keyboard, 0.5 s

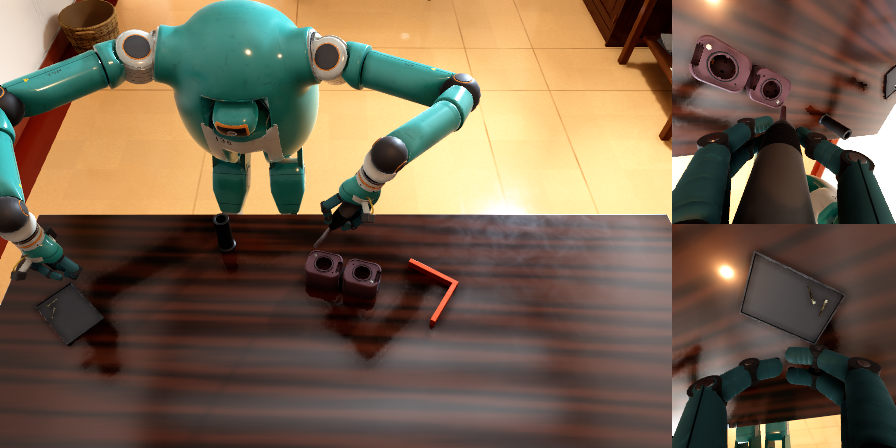R -606 1077 730, 12 99 6, -95 10 30, 2, tips 0 -10 128, 12 9 130, -12 9 130. L 11 977 815, -43 90 4, -89 -41 -17, 24, tips 0 20 145, 12 -20 147, -12 -22 147. Base. Camera 1935, 1 77 64, 100 -1 0

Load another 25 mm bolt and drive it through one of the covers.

R> a53 f58 s8 i3 e18 j16 z2 L> x15
